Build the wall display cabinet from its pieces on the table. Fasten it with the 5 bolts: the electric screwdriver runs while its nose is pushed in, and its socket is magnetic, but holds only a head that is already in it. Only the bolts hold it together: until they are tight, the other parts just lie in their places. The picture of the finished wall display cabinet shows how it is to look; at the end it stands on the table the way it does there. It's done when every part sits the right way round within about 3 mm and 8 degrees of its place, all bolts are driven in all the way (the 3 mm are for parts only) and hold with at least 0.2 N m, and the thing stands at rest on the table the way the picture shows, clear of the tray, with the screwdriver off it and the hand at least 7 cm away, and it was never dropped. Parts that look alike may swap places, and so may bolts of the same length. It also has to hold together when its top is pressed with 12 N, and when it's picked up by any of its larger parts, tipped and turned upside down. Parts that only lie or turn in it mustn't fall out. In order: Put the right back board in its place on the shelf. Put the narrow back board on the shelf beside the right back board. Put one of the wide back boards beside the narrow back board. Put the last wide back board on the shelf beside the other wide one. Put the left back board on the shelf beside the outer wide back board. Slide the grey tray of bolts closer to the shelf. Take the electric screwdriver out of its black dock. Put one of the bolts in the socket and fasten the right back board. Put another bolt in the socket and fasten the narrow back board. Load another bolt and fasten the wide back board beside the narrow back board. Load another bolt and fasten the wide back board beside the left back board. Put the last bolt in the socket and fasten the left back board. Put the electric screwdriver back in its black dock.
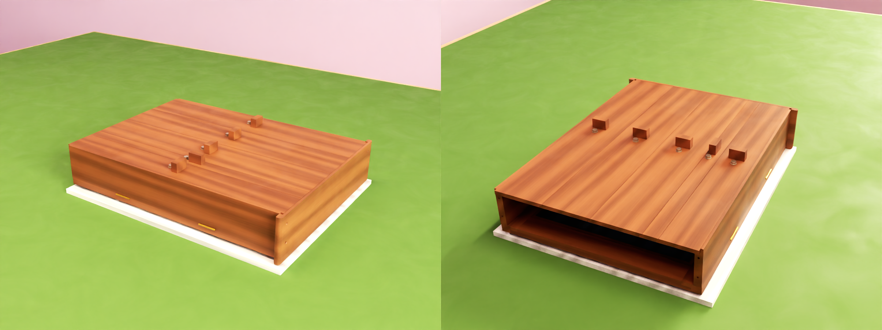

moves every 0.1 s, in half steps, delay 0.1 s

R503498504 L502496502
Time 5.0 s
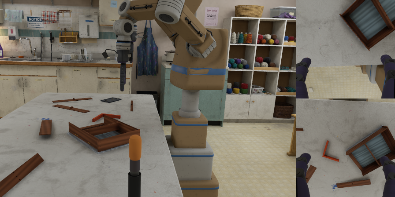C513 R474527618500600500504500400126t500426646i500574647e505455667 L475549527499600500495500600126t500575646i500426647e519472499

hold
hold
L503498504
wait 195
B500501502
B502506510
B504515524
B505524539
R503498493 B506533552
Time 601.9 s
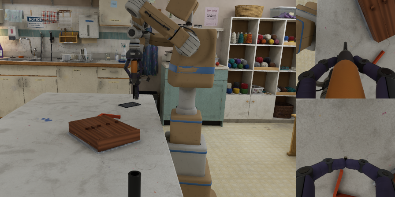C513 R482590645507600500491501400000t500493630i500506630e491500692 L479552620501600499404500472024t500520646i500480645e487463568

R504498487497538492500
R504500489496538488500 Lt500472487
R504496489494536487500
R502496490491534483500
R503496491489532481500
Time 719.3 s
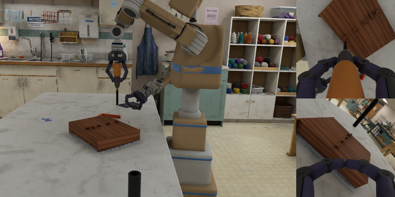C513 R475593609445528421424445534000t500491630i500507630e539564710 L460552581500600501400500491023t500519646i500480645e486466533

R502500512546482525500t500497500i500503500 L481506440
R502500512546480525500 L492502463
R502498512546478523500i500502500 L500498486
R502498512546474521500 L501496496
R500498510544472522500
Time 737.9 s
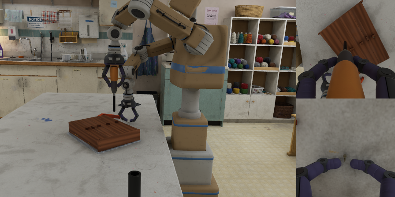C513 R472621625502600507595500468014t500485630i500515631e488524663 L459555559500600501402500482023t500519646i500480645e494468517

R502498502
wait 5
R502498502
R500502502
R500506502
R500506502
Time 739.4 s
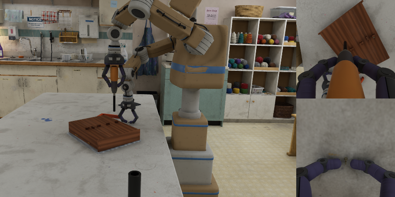C513 R472624625502600506594500466014t500485630i500515630e489526663 L459555559500600501402500482023t500519646i500480645e494468517

hold
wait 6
R502498502t500505500i500495500
R504502501
R505504503t500505500i500495500
Rt500503500i500495500
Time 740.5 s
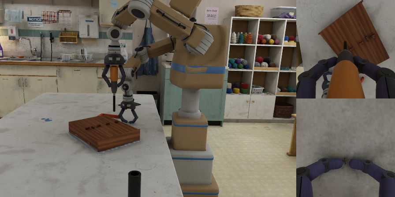C513 R472624625502600506594500466007t500488630i500512630e489526663 L459555559500600501402500482023t500519646i500480645e494468517

R503502504t500503501
Ri500496501
Rt500503501i500496501
Rt500503501i500496501
Rt500501499i500497498
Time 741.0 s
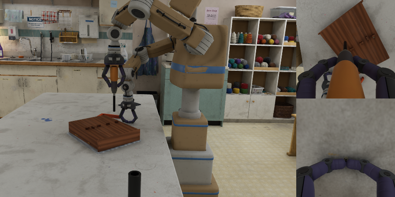C513 R472624625502600506594500466000t500492630i500508630e489526663 L459555559500600501402500482023t500519646i500480645e494468517

Rt500501498i500495497
Rt500502498i500494497
Ri500495498
Rt500503499i500494498
Rt500504499
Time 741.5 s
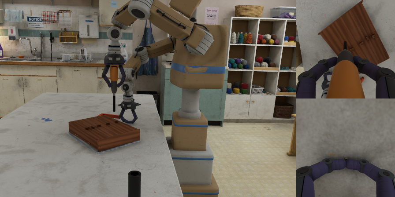C513 R472624625502600506594500466000t500493629i500507629e489526663 L459555559500600501402500482023t500519646i500480645e494468517

Rt500504498i500493497
Rt500505498i500492497
Ri500491496
Rt500506497i500490495
hold
Ri500489494
Rt500507496
Ri500488493
R503500504t500508495i500487492
R503498504i500486492
R503492504t500509494i500486491
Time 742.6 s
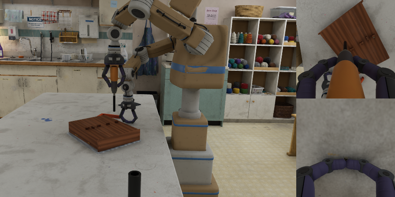C513 R472624625502600506594500466000t500493629i500507630e489526663 L459555559500600501402500482023t500519646i500480645e494468517

R503486504t500507496i500488493
R502480502t500505497i500491495
R502474502t500503498i500495497
R502470502t500502499i500496498
R502470502
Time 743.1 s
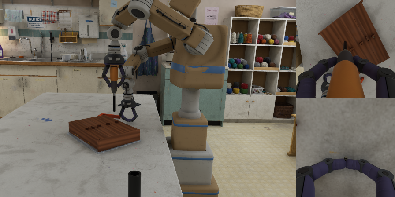C513 R472622625502600506594500466000t500493629i500506630e488524664 L459555559500600501402500482023t500519646i500480645e494468517

R503476504
R502486502t500503498i500495497
R502494502t500504498i500494497
Rt500504497i500493496
Rt500505497i500492495
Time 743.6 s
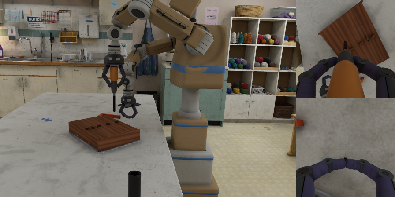C513 R472616625502600506594500466000t500493630i500506630e487521666 L459555559500600501402500482023t500519646i500480645e494468517

hold
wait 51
R505474505
R506440513
R506422525e483438531
R504420540e483420537
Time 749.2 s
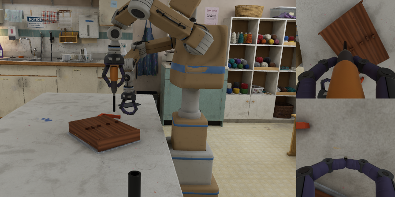C513 R473609627502600506594500466000t500493630i500506630e486518668 L459555559500600501402500482023t500519646i500480645e494468517

R507426556e489420548
R510426567e495420559
R512446553 Le499506504
R508476527e501476520
Le503508504
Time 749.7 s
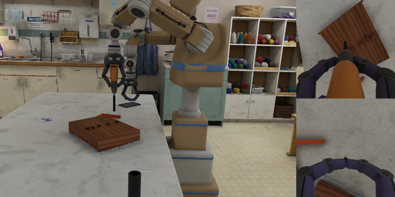C513 R474593640501600505594501466000t500493630i500506630e483499682 L459555559500600501402500482023t500519646i500480645e494467517

R500494500
hold
hold
hold
hold
hold
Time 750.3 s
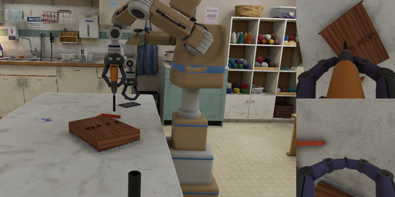C513 R474592640502600506594500466000t500493630i500506630e483498683 L459555559500600501402500482023t500519646i500480645e494468517

B500496497
B502484489
B503468480
B504457473
B504453470
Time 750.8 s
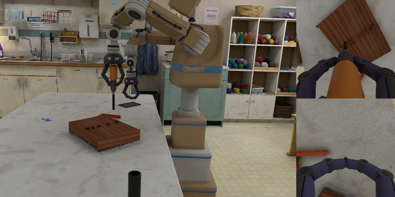C513 R475592648502600507593500463000t500493630i500506630e485498692 L457555568500600501401500485023t500519646i500480645e491468527

B504458473
B503470481
B502487491
hold
hold
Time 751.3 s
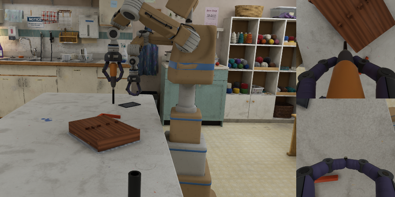C513 R477592674503600505590500456000t500493630i500506630e490498714 L453554595500600500400500493023t500519646i500480645e483468549

hold
hold
hold
hold
hold
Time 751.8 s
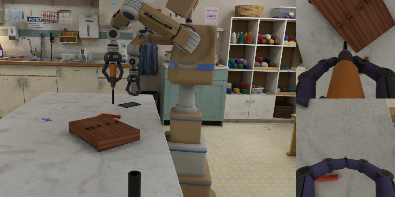C513 R477592674503600506590500456000t500493630i500506630e490498715 L453555595500600501400500493023t500519646i500480645e483468549

Rt500504498
hold
hold
hold
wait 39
R502490500500504500500 L505482503
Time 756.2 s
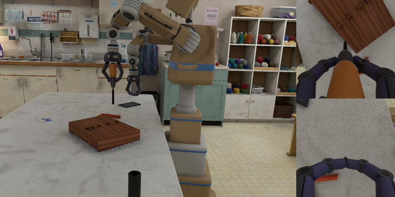C513 R477592674503600506590500456000t500493630i500506630e490498715 L453555595500600501400500493023t500519646i500480645e483468549

R502482498500508500500 L505466509
R503478493500514500500e499484494 L509450519
R502478490500524500500e500478486 L512440528e519460531
R502482486500532500500 L517444542
R503490483500536500500 L522458553
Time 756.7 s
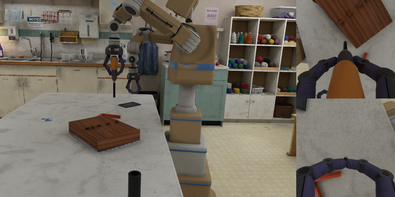C513 R476589672503600505584500446000t500493630i500506630e490495714 L454546598500600501400500493023t500519646i500480645e486462552

R501494482500538500500 L528474562
R499494480500540500500e497498482 L533486568e502490554
R501494482500540500500e499488480 L532496566
R503494481500540500500 L530504560
R503496481500538500500 L523512545
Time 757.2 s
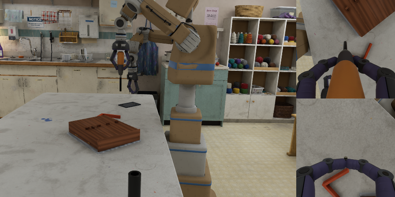C513 R475587667505600504557500418000t500493630i500506630e490494710 L462541616500600500400500493023t500519646i500480645e488458565

R501498482500538500500 L517518530
R501496480500540502500 L513520516
R501496480500540500500e500500488 L509518507
R501496482498538500500e500490486 L506510499e494510501
R501496482498540500500
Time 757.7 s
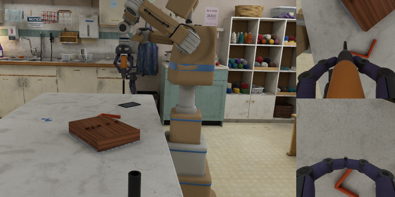C513 R475587663506600502525500403000t500493630i500506630e490495707 L465547622500600500400500493023t500519646i500480645e486462571

R501496482500540500500 L502494500
R503502481500538500500
R501498482500538502500
R503496481500540502500
R503496481500540500500e500504488
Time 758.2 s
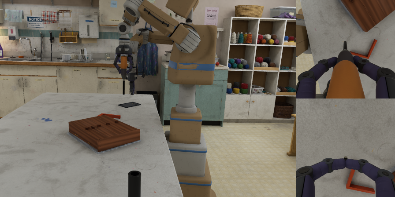C513 R474587659506600500489500401000t500493630i500506630e490496704 L465547622500600500400500493023t500519646i500480645e486461570

R501496482500538500500e502492484
R501494482500538500500 Le500500502
R503494483498538500500
R502494484498538498500
R502498484497538494500
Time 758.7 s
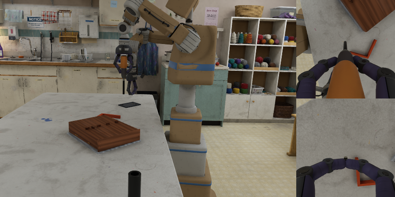C513 R475586654506600497454500411000t500493630i500506630e490496701 L465546621500600501400500493023t500519646i500480645e486461570

R499494482493536493500
R501494482490534489500
R502494484488534486500
R502496486486534486500
R502498486481532485500
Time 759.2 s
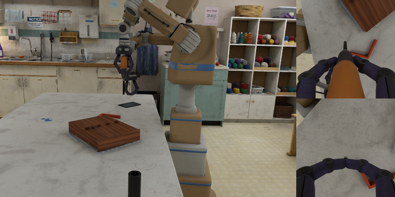C513 R474586650513598487428500431000t500493630i500506630e489500702 L465547621500600501400500493023t500519646i500480645e486461570

R502498484479532485500
R502498486480532487500
R502498486480530487500
R502498484478530487500
R499498482476530490500
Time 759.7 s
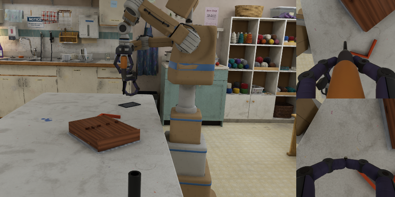C513 R475586646518592465411500454000t500493630i500506630e490507711 L465546622500600501400500493023t500519646i500480645e486461570

R500496484476532491500
R500496486476532491500
R502496484477530493500
R503496483475530496500
R505496483475530496500
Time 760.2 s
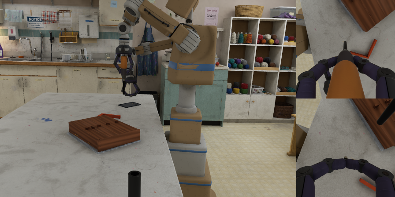C513 R475586641512581442402501481000t500493630i500506630e494518723 L465546622500600501400500493023t500519646i500480645e486461570

R506498485473530498500
R503500483474532500500
R503500483474532500500
R503498483476532502500
R503498483474530504500
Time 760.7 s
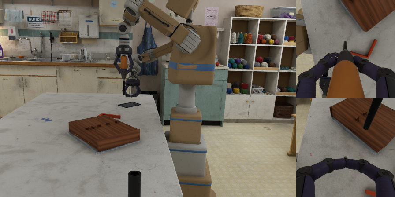C513 R475587637494566425400501509000t500493630i500506630e504532734 L465546622500600501400500493023t500519646i500480645e486461570

R503498481475530506500
R503498481475532506500
R505498479475532508500
R507500479475532510500e554556498
R505500479478532512500
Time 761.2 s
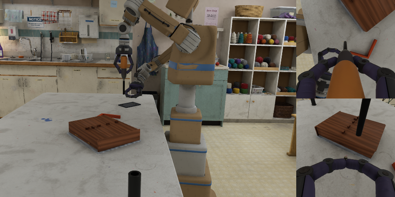C513 R476587632469547418407502536000t500494629i500506630e517546738 L465546622500600501400500493023t500519646i500480645e486462570

R503500479478532512500
R501498482478532514500
R497498482478532516500
R493498483480532517500
R489500483480532517500
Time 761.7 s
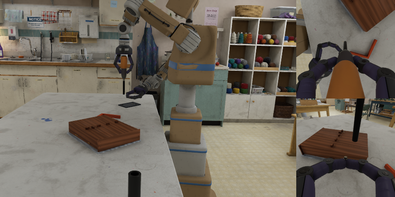C513 R476588627444529422419502559000t500494629i500506630e532561732 L465546622500600500400500493023t500519646i500480645e486462570

R487500484481532519500
R486500486483532519500
R483500484487530518500
R481498481488524516500
R483496480492516511500
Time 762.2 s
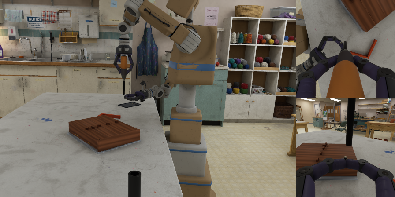C513 R471589623421506439439502580000t500494629i500506630e545571716 L465546622500600500400500493023t500519646i500480645e486462570

R488494486
R491496491498504502500
R495498493
R497500494500502502500
hold
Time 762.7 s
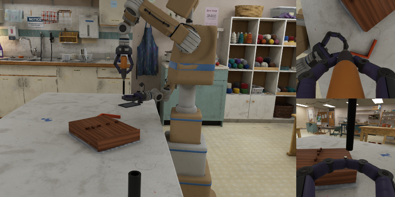C513 R467588620417501444444502583000t500494629i500506630e546573707 L465547622500600500400500493023t500519646i500480645e486462571

hold
hold
hold
hold
hold
hold
Ri500492494
hold
hold
hold
hold
hold
hold
hold
hold
hold
hold
Rt500503499
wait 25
Ri500491494
hold
hold
hold
hold
hold
hold
hold
hold
hold
hold
hold
hold
Rt500502499
hold
hold
hold
hold
hold
hold
Ri500492493
hold
hold
hold
hold
hold
hold
R502494502
R503492504
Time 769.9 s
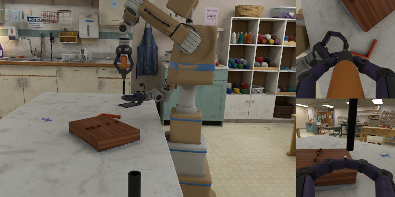C513 R467588620417500445445502583000t500494629i500505630e546573706 L465547622500600501400500493023t500519646i500480645e486462570

R503490506
R503488506
R503488506
R503488506
R501490504e491496505
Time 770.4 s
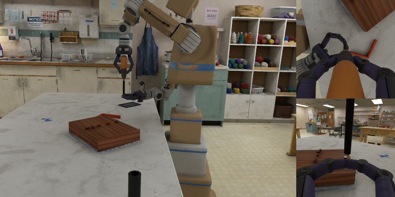C513 R467586621417501445445502583000t500494629i500505630e546572708 L465547622500600501400500493023t500519646i500480645e486462570

R500492502
R502492502
hold
R502494500
hold
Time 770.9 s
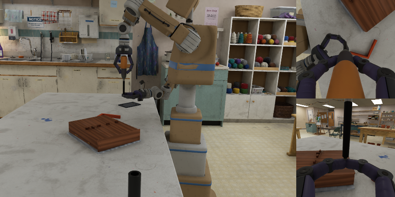C513 R467585622417500445445502583000t500494629i500505630e545572709 L465547622500600501400500493023t500519646i500480645e486462570

R502494500
hold
hold
R502496500
Ri500491493
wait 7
L502496500500502500500
L502496500500526500500
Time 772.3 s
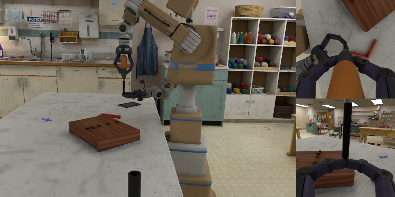C513 R467584622417500445445502583000t500494629i500505630e545572709 L465546622500600500400500493023t500519646i500480645e486461571

L502496498500558500500
L502496498500576500500
L502496500500582500500
L504496501500582502500
L504496499502582502500
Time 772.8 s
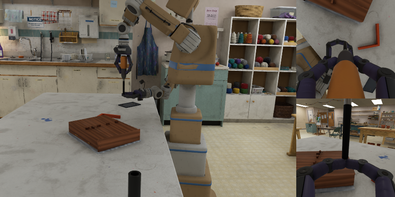C513 R467584622417500445445502583000t500493630i500505630e545572709 L465547622500600501413500549023t500519646i500480645e487460571

L502496500500580500500e511486506
L500496498500582500500
Ri500497499 L500494502500582500500
Rt500504498i500496498 L502494502500582500500
Ri500495498 L502494500500580500500
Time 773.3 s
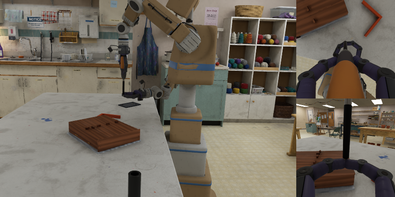C513 R467584622417500445445502583000t500494630i500504629e545572709 L466547622501600501469499595023t500519646i500480645e490456572

Rt500504498i500494497 L504496499500582500500
R502498500t500504497i500493496 L504496499500582500500
L504496497502578500500e514486512
L502496498502526500500
L502494500500460500500
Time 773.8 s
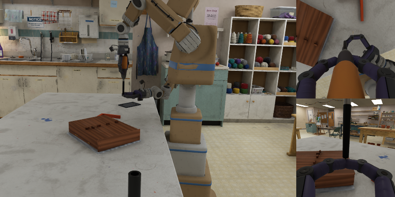C513 R467584622417500445445502583000t500494629i500504630e545572709 L467547621501600501537499593023t500519646i500480645e493453575

L502496500500424500500
L502496498500418500500
L502496498500442500500
L504498499
hold
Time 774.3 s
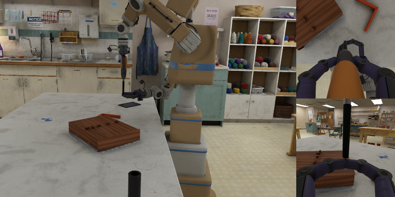C513 R467585622417500445445502583000t500494629i500504630e545572709 L466547621501600501483499599023t500519646i500480645e491455573

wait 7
Rt500504498i500495497
Rt500503499i500496498
Rt500502499
Ri500497498
L502496500
R502500500
R502504500i500497499
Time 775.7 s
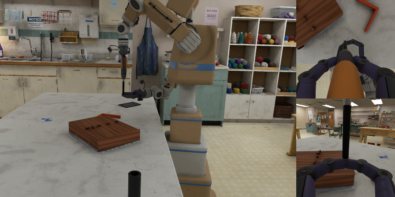C513 R467585622417500445445502583000t500494630i500504630e545572709 L466547621501600501483499599023t500519646i500480645e490455573

R502506500
R502508500
R502510500i500498499
R502512500
R502514500
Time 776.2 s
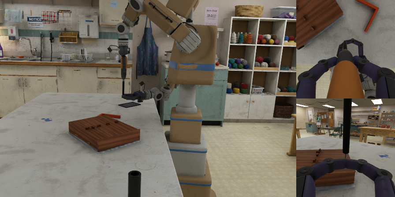C513 R467587622417500445445502583000t500494630i500504630e545572708 L466547621501600501483499599023t500519646i500480645e490455573

R502510500
Rt500501499
hold
hold
hold
Rt500502499
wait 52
R511498504 L504494499
R520498511 L504492499
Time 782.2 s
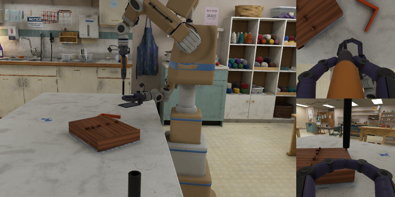C513 R467589622417500445445502583000t500494630i500504630e546572707 L466547621501600501483499599023t500519646i500480645e490455573

R532498523502498500500 L504488499
R542498534504496499500 L502486500
R542498548512490498500e503488574 L500488498500496500500
R534496564522484497500 L497490492500492500500
R523496583530476497500t500501499i500499499 L491496479500486500500
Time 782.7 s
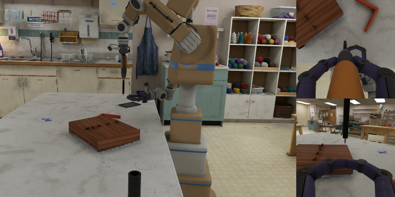C513 R475589629419504442442499581000t500494630i500504630e549572718 L466545621501600501482499598023t500519646i500480645e491455572

R515498597536468496500t500498500i500502500 L484504464500478500500
R510500604540466494500t500496500i500505500 L478516451498468500500
R504502605543464493500t500497500i500504500e458388624 L470522438498458500500
R502500603543462493500t500495500i500506500 L467524428500452500500
R500498603545464493500t500498500i500503500 L466522426500450502500
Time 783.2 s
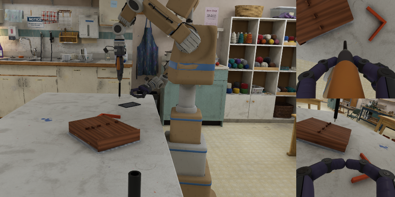C513 R479590652434526429425481563000t500491630i500507630e542552751 L462548613501600501463500593023t500519646i500480645e488457565

R501496599543464493500t500494500i500506500 L467520428500452502500
R501496601543464493500t500496500 L467518428500450500500e484532452
R500498605545464491500 L464516427500450500500
R496500606545464491500i500502501 L462516427498452500500e486538460
R495502610545464491500 L460516423498450500500
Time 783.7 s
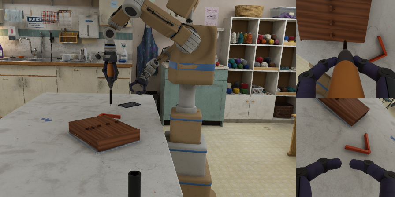C513 R479589682462561430408467521013t500485630i500514630e539526767 L450555593500600501423499564023t500519646i500480645e485464551

R496504606545464491500 L462516423500450500500
R496502608547464491500 L463514421500450500500
R498496604545464491500e453458487 L468512426498450502500
R499494601545466491500 L473514431498454502500
R499496599547464493500 L476516435500458502500
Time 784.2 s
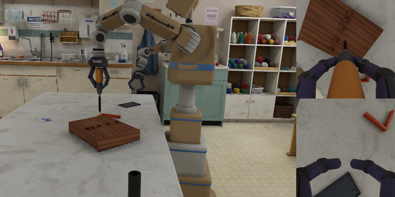C513 R478590711487586451406473478014t500484630i500515631e533514768 L438560573500600501403500523023t500519646i500480645e483472542

R501500597545464493500e448468476 L478522449500466500500
R499500597545466491500e447458474 L483526466498474500500
R499500585539470492500e454458475 L489524483498486500500
R500500565532478495500 L496520490500494500500
R500496538520486497500e475480482 L502506498500498502500
